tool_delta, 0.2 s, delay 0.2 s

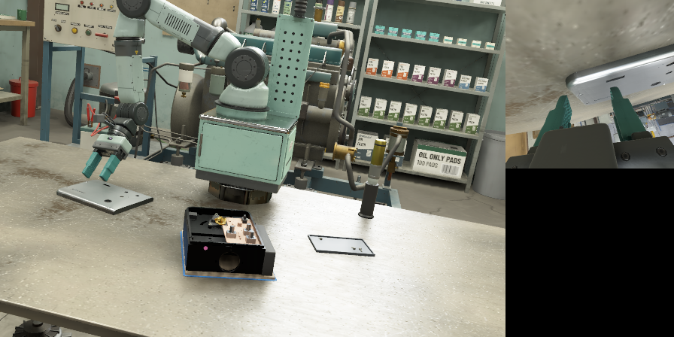R -382 465 1460, -26 70 -66, 88 -11 -47, 54. Camera 501, 4 26 97, 99 -14 0

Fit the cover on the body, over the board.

R507499506
